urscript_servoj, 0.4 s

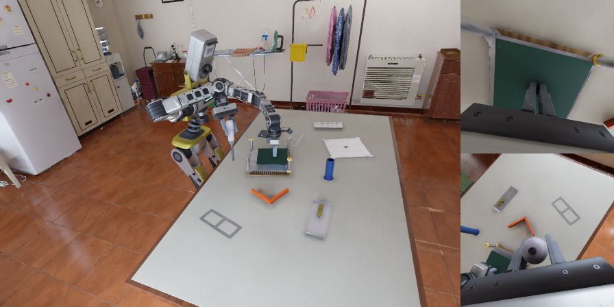R joints 134 58 -109 121 -95 97 -88, 434 -290 327, 46 -32 -82, -57 -82 0, 35. L joints 79 -1 -84 52 -103 88 74, 533 -16 68, 0 1 -100, 37 -93 -1, 7. Torso joints 354. Base. Camera 1033 -1212 873, -48 71 -52, 86 51 -9
servoj([2.3430, 1.0040, -1.9073, 2.1076, -1.6666, 1.6926, -1.5416]) # right
rq_move(175) # right
servoj([1.3793, -0.0182, -1.4730, 0.9052, -1.7963, 1.5349, 1.2956]) # left
rq_move(239) # left
set_torso([0.354])
set_base([0.000, 0.000, 0.0000])

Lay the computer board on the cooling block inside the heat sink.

servoj([2.3444, 1.0033, -1.9059, 2.1075, -1.6649, 1.6942, -1.5415]) # right
rq_move(221) # right
rq_move(200) # left
set_base([0.000, 0.000, -0.0003])
